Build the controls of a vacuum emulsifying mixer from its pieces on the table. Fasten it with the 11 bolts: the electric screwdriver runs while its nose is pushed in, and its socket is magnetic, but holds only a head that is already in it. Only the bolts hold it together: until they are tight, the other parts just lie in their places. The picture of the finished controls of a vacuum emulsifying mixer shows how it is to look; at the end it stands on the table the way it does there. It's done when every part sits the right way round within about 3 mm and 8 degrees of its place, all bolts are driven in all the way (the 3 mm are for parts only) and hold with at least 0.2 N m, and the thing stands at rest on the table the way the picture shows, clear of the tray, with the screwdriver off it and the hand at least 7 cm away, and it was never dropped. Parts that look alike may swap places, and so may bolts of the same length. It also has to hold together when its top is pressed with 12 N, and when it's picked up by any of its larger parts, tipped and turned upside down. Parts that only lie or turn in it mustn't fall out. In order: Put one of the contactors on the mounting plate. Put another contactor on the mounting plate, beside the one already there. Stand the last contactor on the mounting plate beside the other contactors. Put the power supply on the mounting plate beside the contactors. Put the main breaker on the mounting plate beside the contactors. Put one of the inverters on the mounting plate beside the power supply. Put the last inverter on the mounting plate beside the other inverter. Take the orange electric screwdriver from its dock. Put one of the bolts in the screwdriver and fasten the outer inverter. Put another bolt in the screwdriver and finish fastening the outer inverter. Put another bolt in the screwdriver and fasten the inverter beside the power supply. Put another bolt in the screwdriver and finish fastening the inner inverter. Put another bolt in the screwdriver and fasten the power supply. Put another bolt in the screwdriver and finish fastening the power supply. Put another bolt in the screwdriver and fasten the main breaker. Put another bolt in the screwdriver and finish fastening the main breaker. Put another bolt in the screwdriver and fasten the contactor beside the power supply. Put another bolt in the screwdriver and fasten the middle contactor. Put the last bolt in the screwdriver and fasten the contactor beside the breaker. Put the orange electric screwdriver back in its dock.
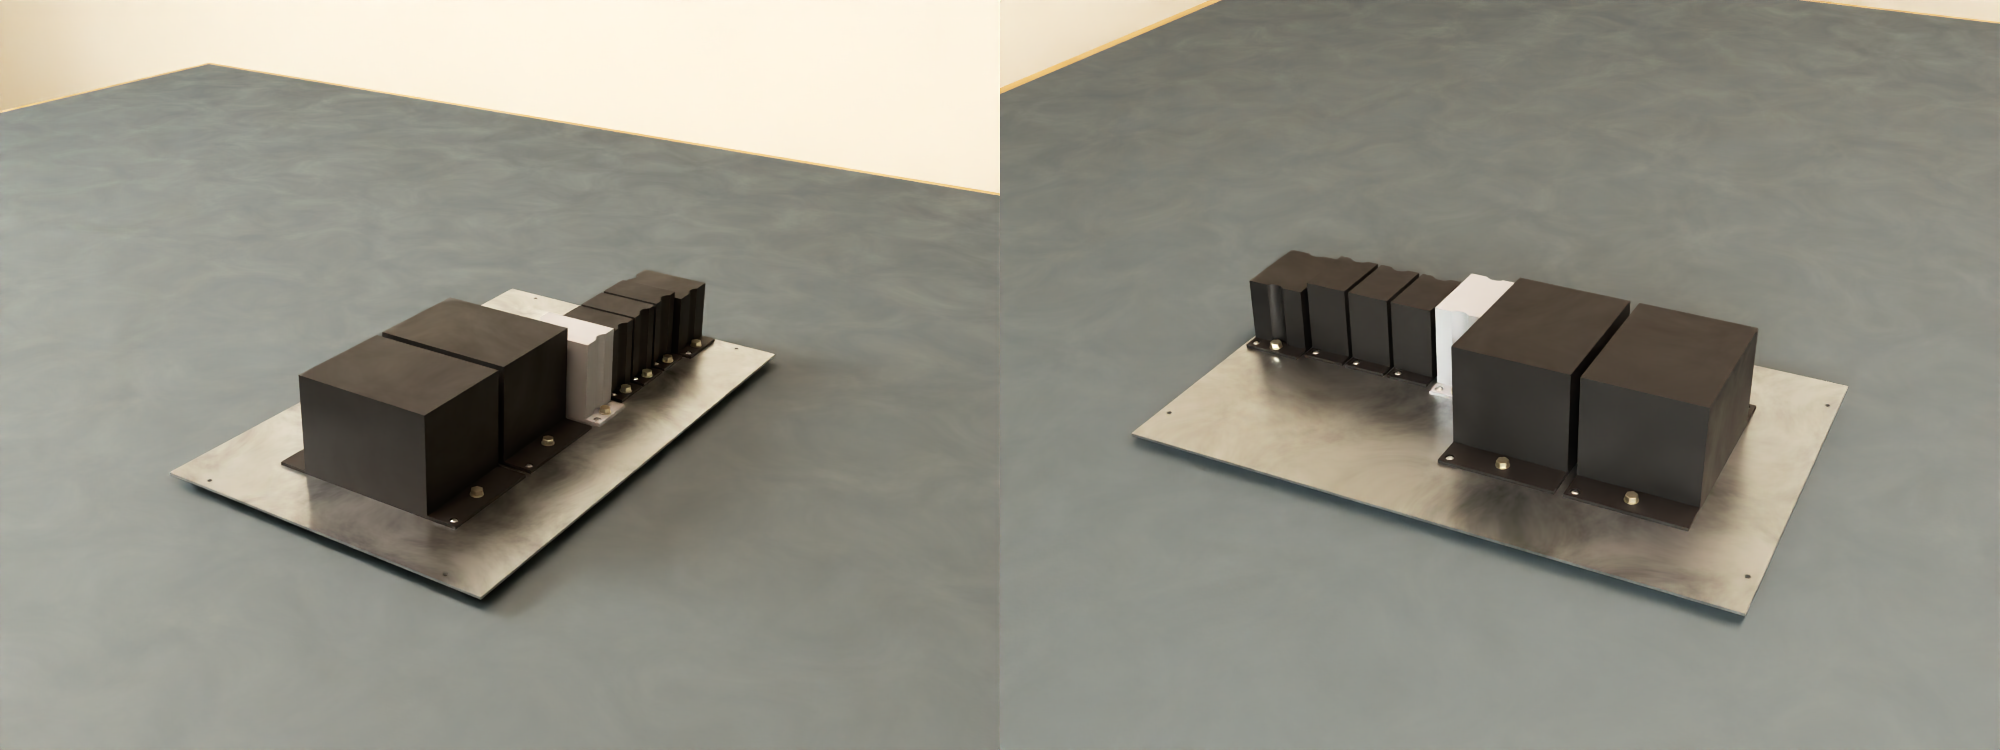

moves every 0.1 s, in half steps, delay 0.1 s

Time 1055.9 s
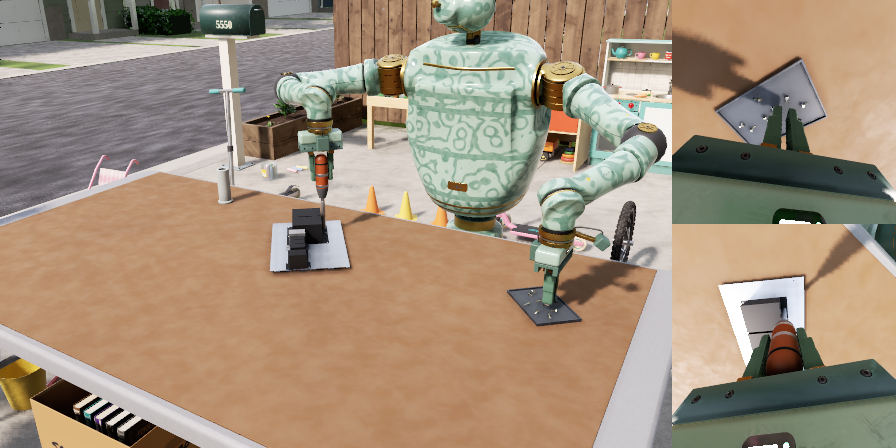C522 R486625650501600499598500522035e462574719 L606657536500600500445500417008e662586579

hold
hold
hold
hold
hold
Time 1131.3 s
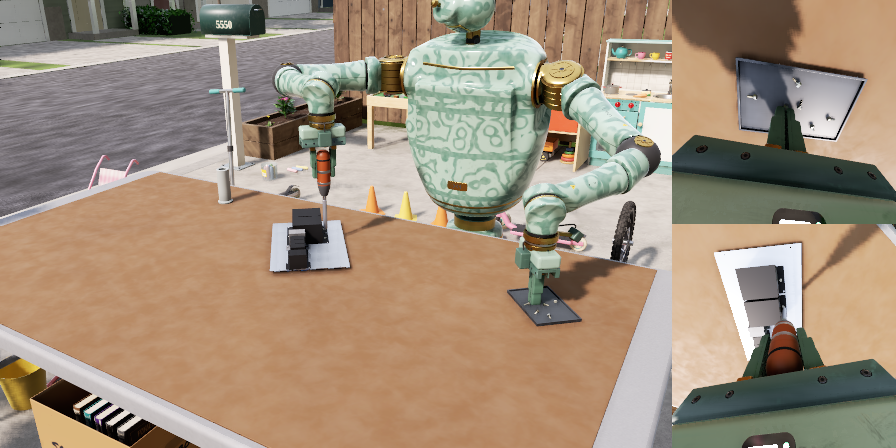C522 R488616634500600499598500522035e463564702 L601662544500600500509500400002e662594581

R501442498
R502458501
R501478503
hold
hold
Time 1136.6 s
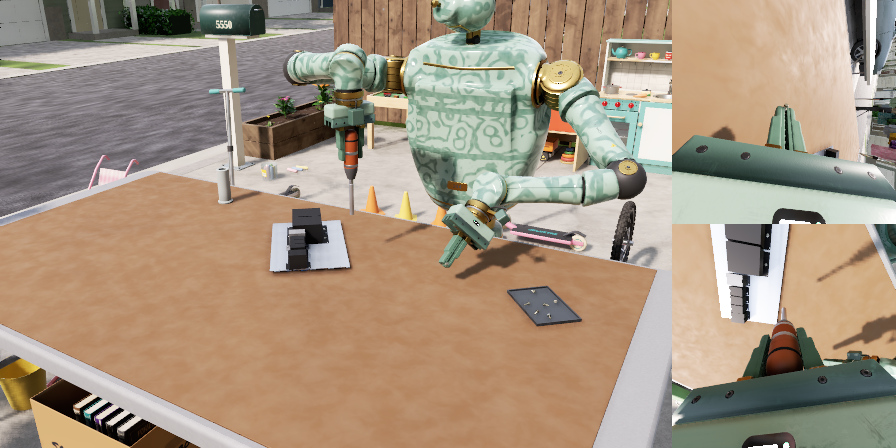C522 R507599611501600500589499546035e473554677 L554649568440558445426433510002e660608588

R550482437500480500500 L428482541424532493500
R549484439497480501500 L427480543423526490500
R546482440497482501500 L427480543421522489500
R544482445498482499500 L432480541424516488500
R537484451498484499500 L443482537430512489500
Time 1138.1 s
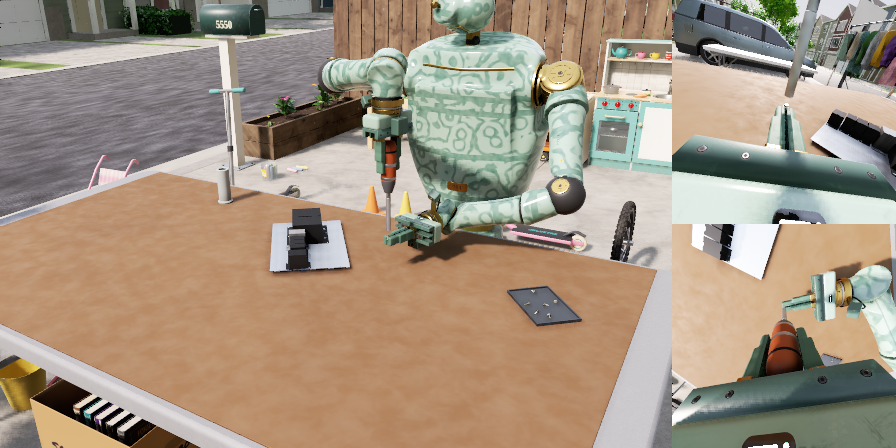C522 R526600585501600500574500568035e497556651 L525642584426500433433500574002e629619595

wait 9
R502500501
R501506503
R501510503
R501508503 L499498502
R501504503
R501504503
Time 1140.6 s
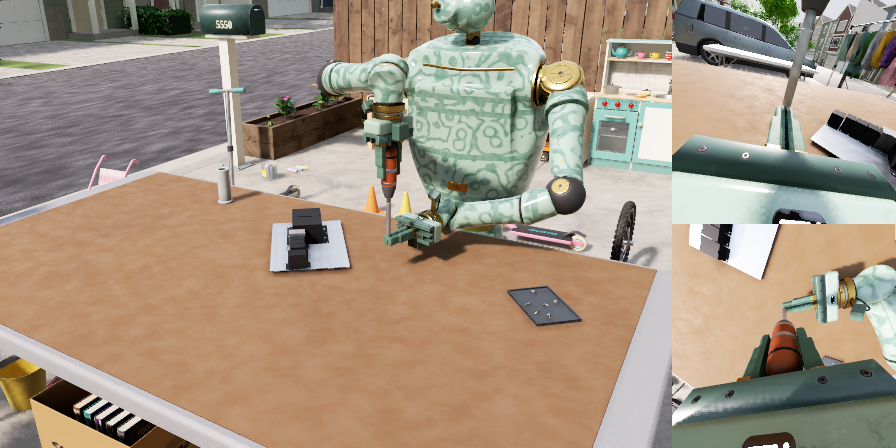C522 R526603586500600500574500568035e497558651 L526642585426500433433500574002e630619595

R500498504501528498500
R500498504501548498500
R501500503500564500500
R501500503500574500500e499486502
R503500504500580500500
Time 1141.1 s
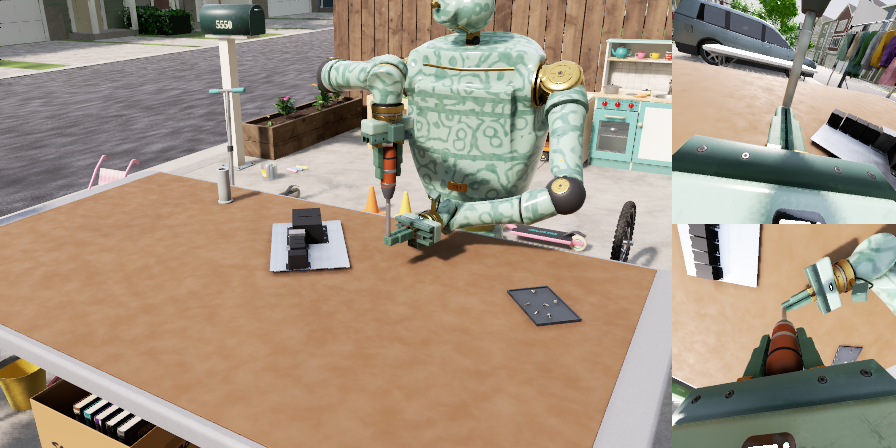C522 R526603586501600499591500541035e496555652 L525642585426500433433500574001e630619595

R502500501500582500500
R502500501501582498500
R502502501501584498500
R503502504500586500500
R503500504502584501500
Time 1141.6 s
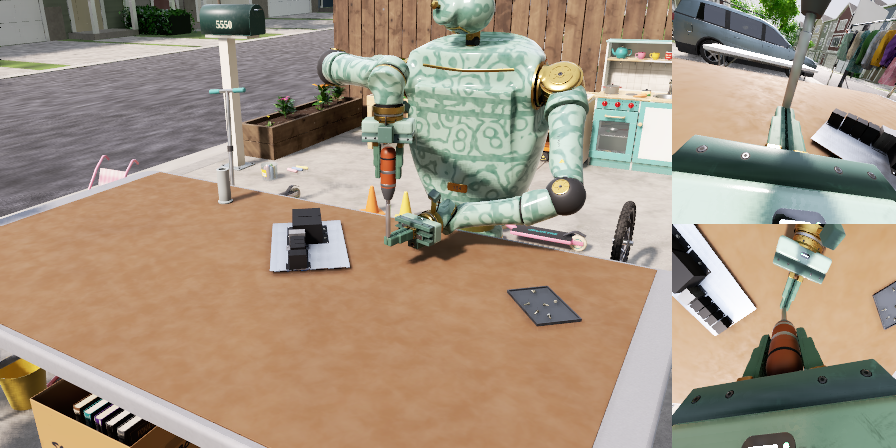C522 R526604586500600499595500468035e497550653 L526642585426501433433500574001e630620595

R504500502502578501500
R502500501501570498500
R502502501500546500500
R501500503500512500500
R501500503500476500500
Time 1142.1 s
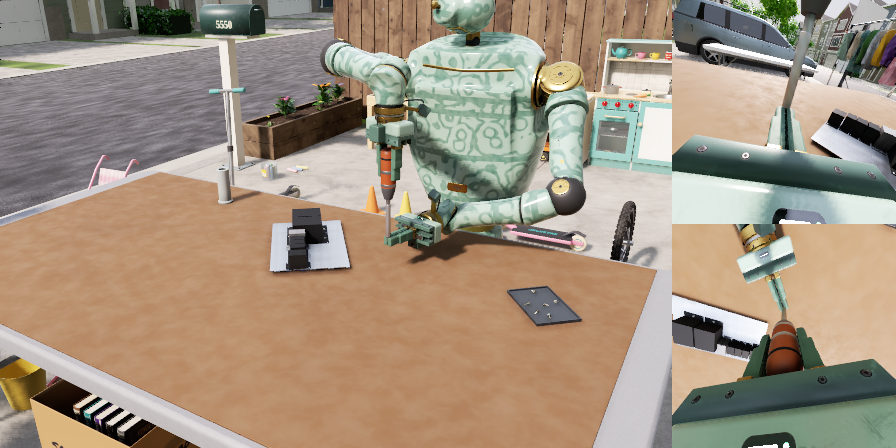C522 R527604585499600499557500418035e499545653 L525642585426501433433500574001e630620595

R501500503501446498500
R499502502503426499500
R501502503501416498500
R501502503500418500500
R501500503500428500500
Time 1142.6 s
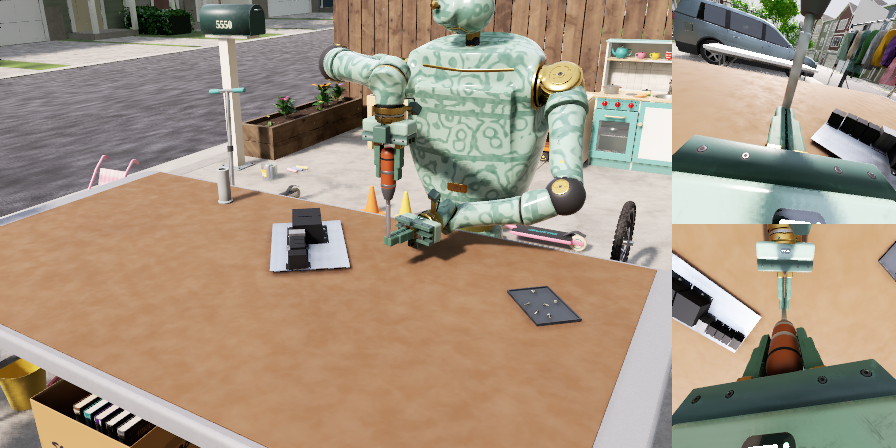C522 R526604586500600499588500452035e498549653 L526642585426501433433500574001e630620595

R500500500501450498500
R500500500501474498500
hold
hold
hold
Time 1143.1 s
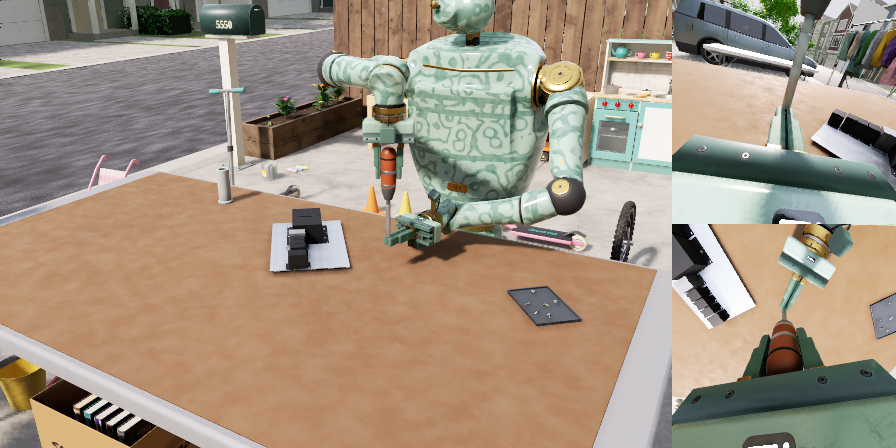C522 R526604586500600499599500487035e497552652 L525642584426501433433500574001e630620595

hold
R501500503501494498500
R501498503501484498500
R501498503500468500500
R501498503500452500500
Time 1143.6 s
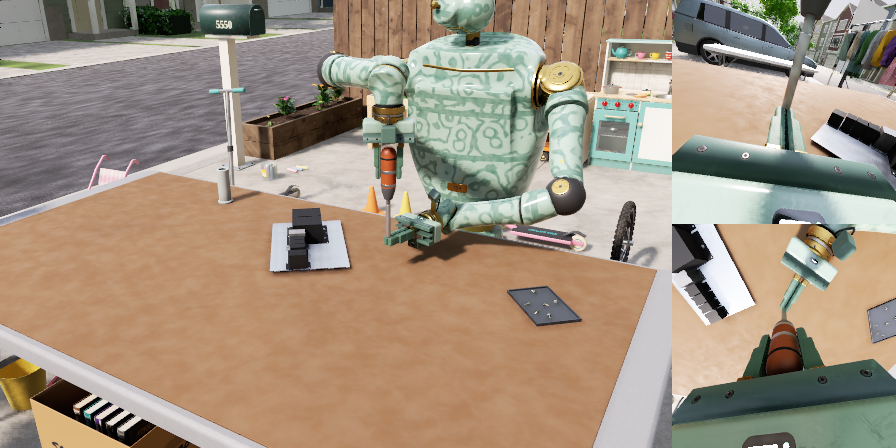C522 R526604586500600499600500495035e497553652 L525642585426500433433500574002e630620595

R501498503501440498500
R500498500501438498500
R502498501501448498500
R502498501500462500500
R503498504500478500500
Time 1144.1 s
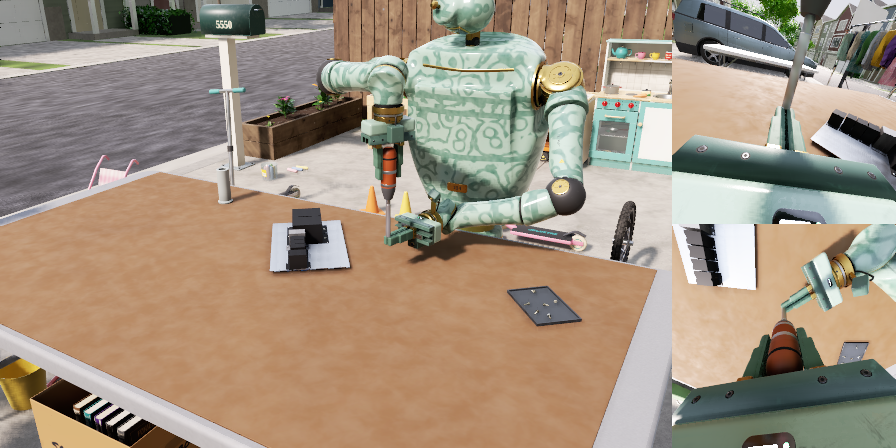C522 R526604586500600499591500542035e496557652 L525642584426500433433500574002e630620595

R501498503
hold
hold
hold
hold
R502498501501500498500
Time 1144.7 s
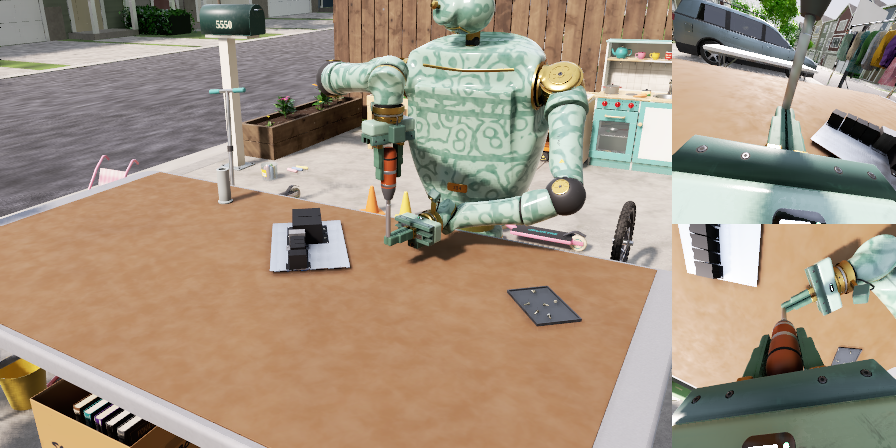C522 R526604586500600499588500548035e496558652 L525642585426500433433500574001e630620595

hold
hold
hold
hold
hold
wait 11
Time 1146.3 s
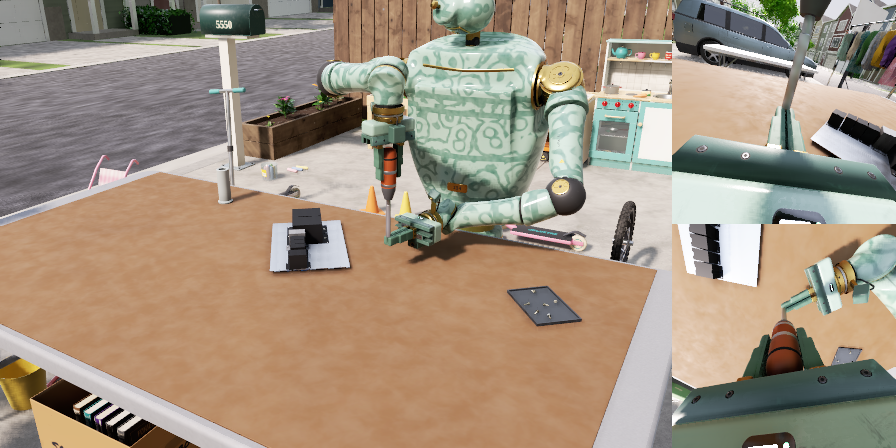C522 R526604586500600500588500548035e497558652 L526642585426500433433500574001e630620595

hold
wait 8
L499498502500500500514
R501498503 L499498502500500500507
hold
hold
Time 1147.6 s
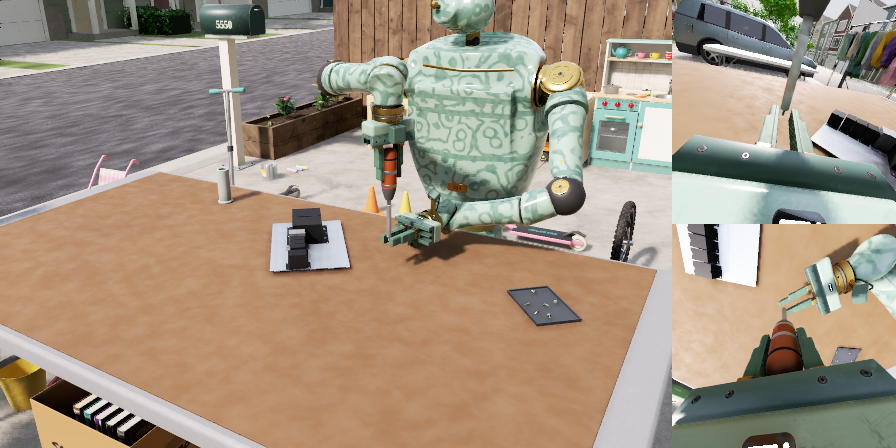C522 R526604586501600500588499548035e496558652 L525642585426500433433500574014e629620595

R502494501 L504500502
R501486503 L508500506
R499474502 L516500512
R494460504 L527502517503500499500
R488462507499502502500 L534504516507500499500
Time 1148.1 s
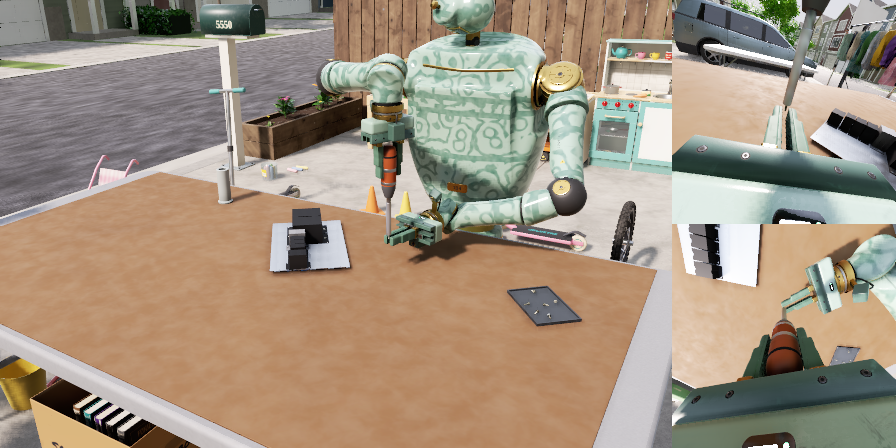C522 R526602586501600500588499548035e496557652 L527642586426500433433500574007e631620595

R472478518499504502500 L538506505517498497500
R453498529500506500500 L543510489528498493503
R433508539501508498500 L553514476540496490500e557472478
R419514546500510500500 L566518467551494491500
R411514553500512500500 L578520462559490488500
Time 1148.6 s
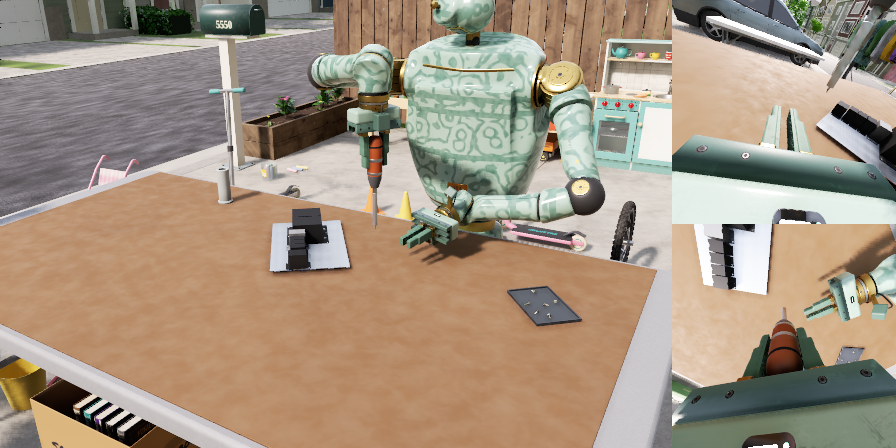C522 R516598591501600499590499544035e489554658 L538645585427517433431488572010e642618592

R410516555502512501500 L585522461562486485500
R407514551502512501500 L586518463561482483500
R409514548500512500500 L585518465560478482500e560440475
R409512548500512500500 L587520466560476480500
R408512549500512500500 L590520463559472477500
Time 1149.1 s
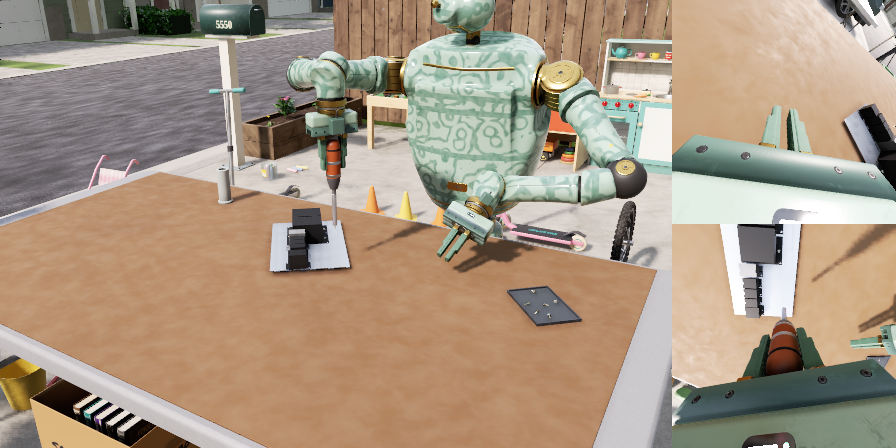C522 R493603604501600499594500535035e474558674 L559650576441559445420464548010e661606587

R408512549502512501500 L590520463558470476500
R413512547502512501500 L591518461554466475500
R422512543500510500500 L592518464551464471500
R436516538500508500500 L592516464549464468500
R455526530 L587512466546464469500
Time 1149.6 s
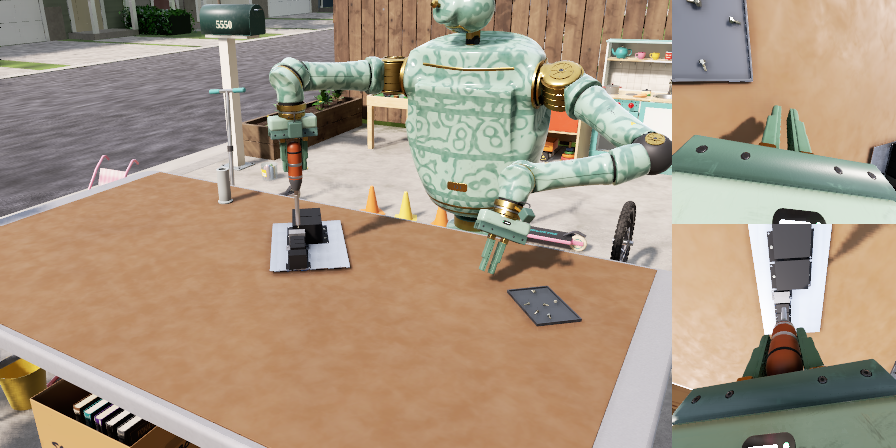C522 R470607616501600499597499525035e467561688 L582655566468590470405468505010e671592584

R474538518499504502500 L579508469539466470500
R489550508 L567506474531472473500
R498550504500500500500 L551504480522478477500
R502536501 L534500485515486483500
R502518501 L520500492509492491500
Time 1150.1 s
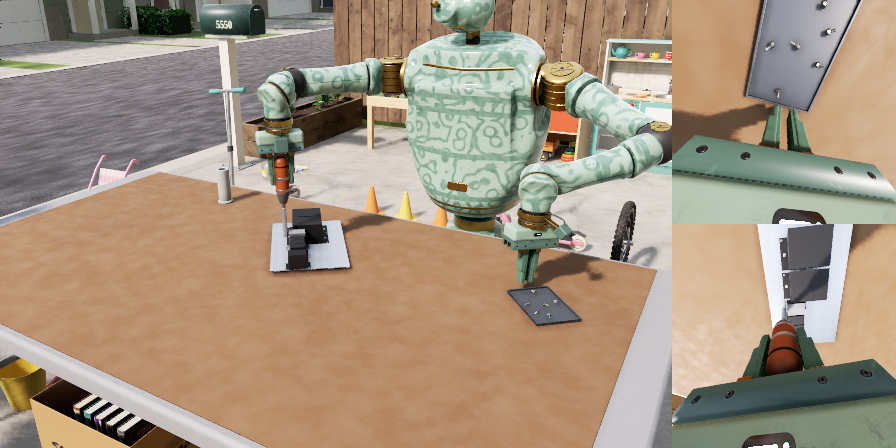C522 R463618620500600499598500522035e465568693 L601657560495600496404494473010e671586582

R502506501
L504500500501498498500
hold
R502496501
hold
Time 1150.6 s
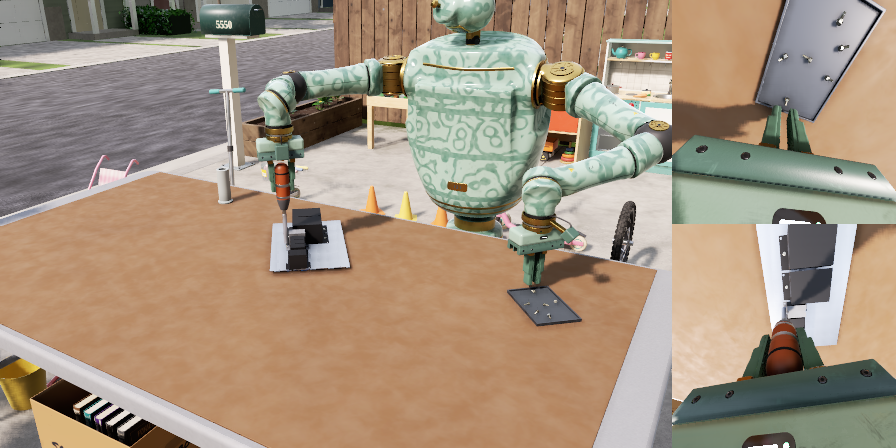C522 R463621620501600499597500522035e465570693 L603658558500600500405500469010e670586581

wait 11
R504498502
R508498502
R508500502
R504502502
R502504501
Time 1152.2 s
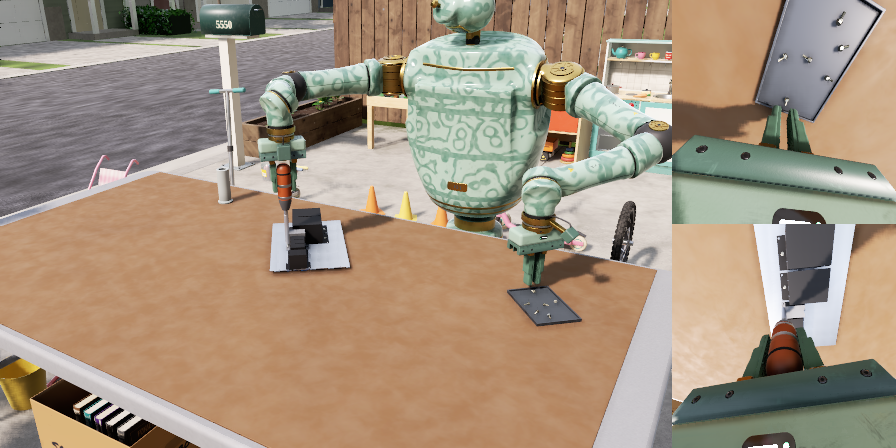C522 R464622620500600499598500522035e465570693 L603658558500600500405500469010e670586581

R502504501
R502502501
R501502503
R502502501
hold
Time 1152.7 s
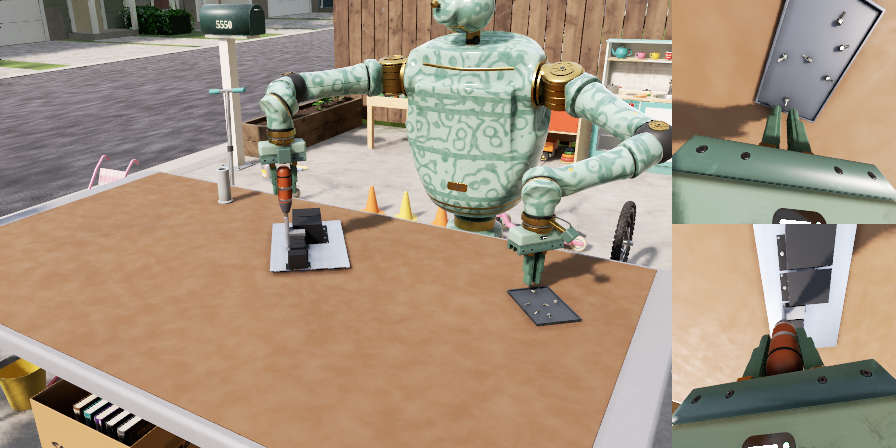C522 R464623620501600499597500522035e465570693 L603658558500600500405500469010e670586581

R501500498
hold
R500500500
R499500502
R498498504
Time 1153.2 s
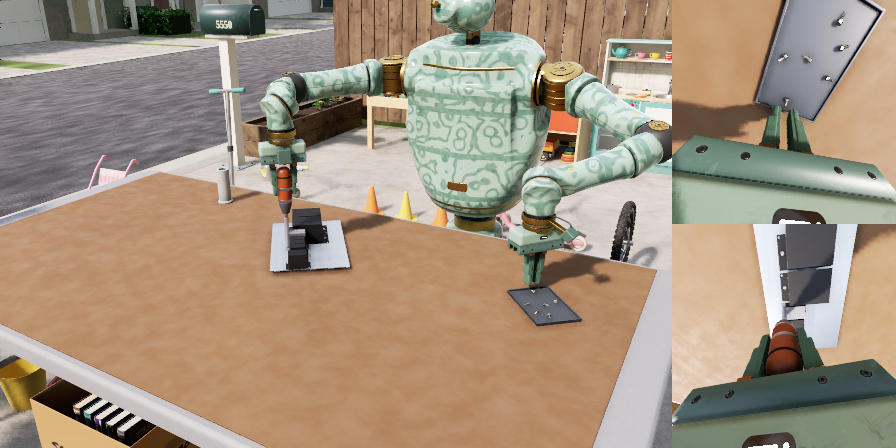C522 R464624620500600500597500522035e465571692 L603658558500600500405500469010e670586581

R500500504
hold
R502498501
hold
hold
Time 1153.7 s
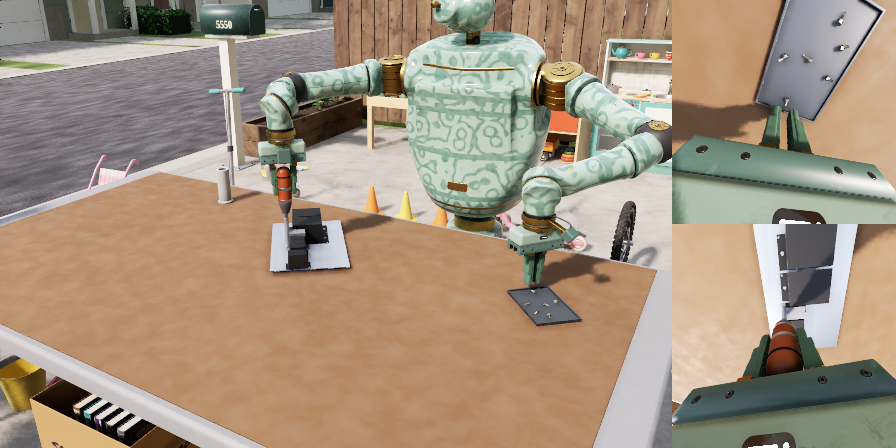C522 R464624620501600499597500522035e465571693 L603658558500600500405500469010e670586581

hold
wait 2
Re501512498
R502502501
R502508501
R502512501
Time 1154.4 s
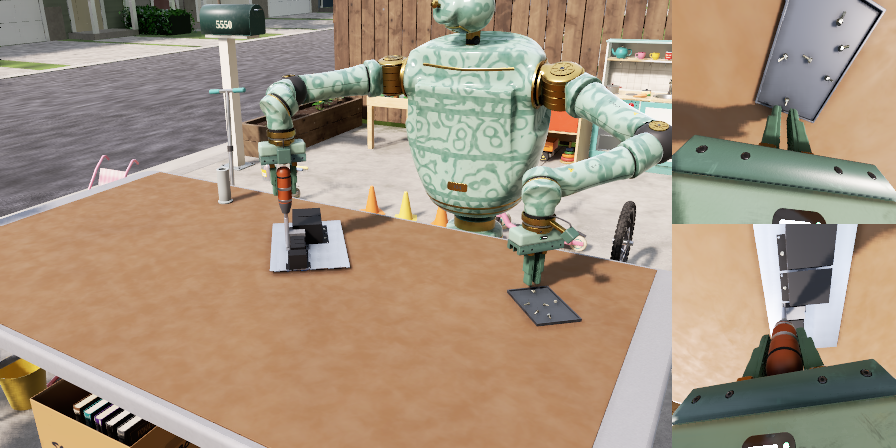C522 R464624620500600499597500522035e465572693 L603658558500600500405500469010e670586581

R500510500
R500510500
hold
hold
hold
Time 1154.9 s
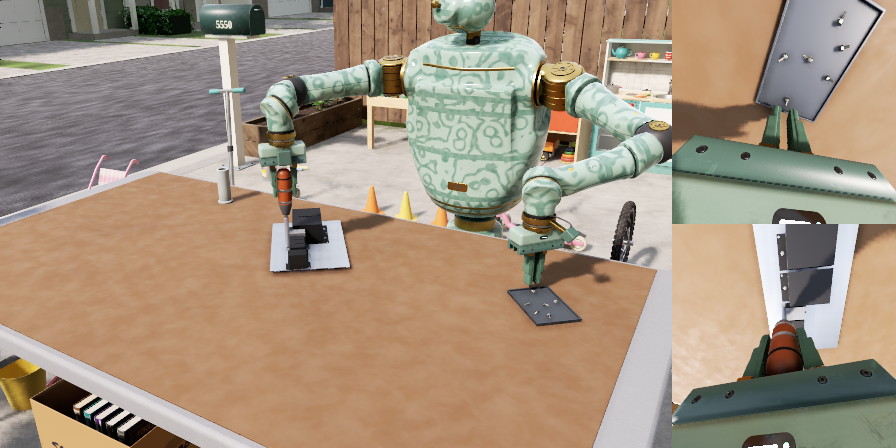C522 R464625620500600499597500522035e465573693 L604657558500600500405500469010e670586581

hold
R500510500
hold
hold
hold
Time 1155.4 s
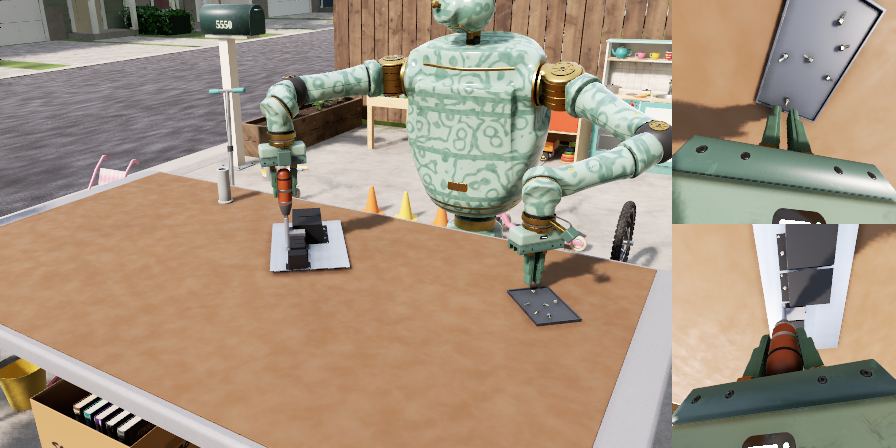C522 R464625620500600499597500522035e465573692 L604657558500600500405500469010e670586581

hold
hold
hold
hold
R501510503
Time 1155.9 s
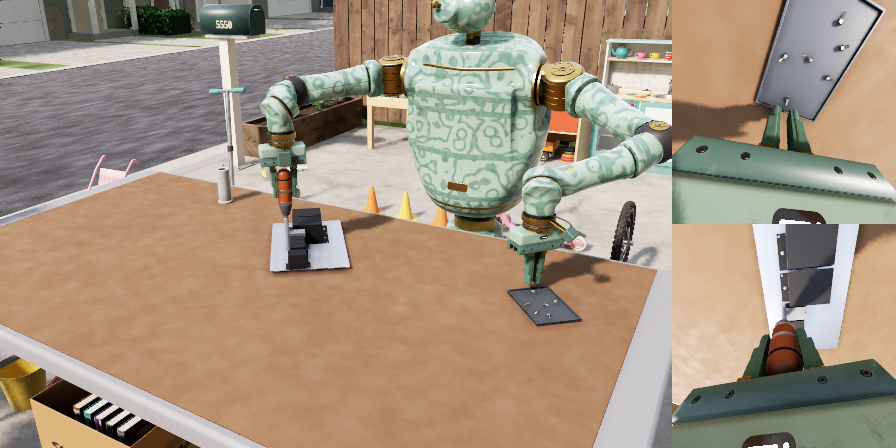C522 R464625620500600499597500522035e465573692 L604657558500600500405500469010e670586581

hold
R500508500
R500508500
hold
hold
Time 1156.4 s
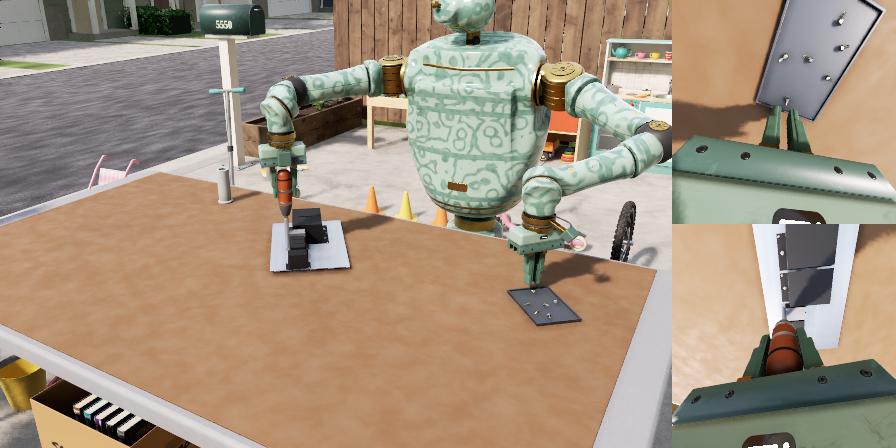C522 R464625620500600499597500522035e465573693 L604657558500600500405500469010e670586581

R500510500
hold
R500508500
hold
hold
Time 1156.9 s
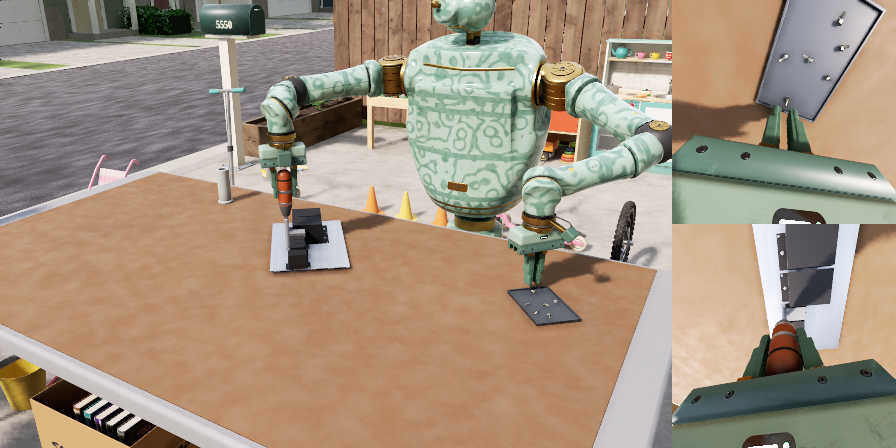C522 R464625620500600499597500522035e465573692 L604657558500600500405500469010e670586581

R501508503
hold
R500510500
hold
hold
